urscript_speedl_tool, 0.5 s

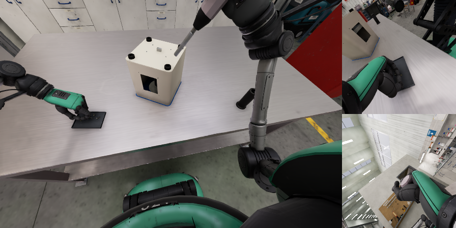R 69 -8 276, -76 -46 -46, -29 -39 87, 0, tips 35 60 105, 20 36 72, 5 36 72, -9 33 70, -22 30 69. L -345 429 230, 2 98 -19, -100 0 -9, 0, tips 18 -41 105, 19 -54 107, 7 -44 63, -10 -43 56, -22 -42 51. Base. Camera 440, 4 85 53, 100 -5 0

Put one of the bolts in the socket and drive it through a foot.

speedl(in_tool([0.000, 0.000, 0.000, 0.00, 0.00, 0.00]), a=5) # right
rq_move(255) # right
set_thumb([0.000, 0.000, 0.000]) # right
set_index([0.000, 0.000, 0.000]) # right
set_middle([0.000, 0.000, 0.000]) # right
set_ring([0.000, 0.000, 0.000]) # right
set_little([0.000, 0.000, 0.000]) # right
speedl(in_tool([0.003, -0.008, -0.029, -0.05, 0.18, -0.13]), a=5) # left
rq_move(255) # left
set_thumb([0.000, 0.000, 0.000]) # left
set_index([0.000, 0.000, 0.000]) # left
set_middle([0.000, 0.000, 0.000]) # left
set_ring([0.000, 0.000, 0.000]) # left
set_little([0.000, 0.000, 0.000]) # left
set_base([0.000, 0.000, 0.000])
